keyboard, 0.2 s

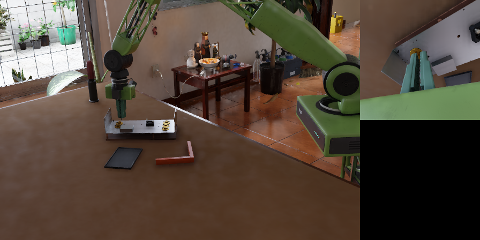R -264 673 1619, -3 100 -8, 95 0 -32, 5. Base. Camera 725, -2 39 92, 100 4 0

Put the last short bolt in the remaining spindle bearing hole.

> f1 x1
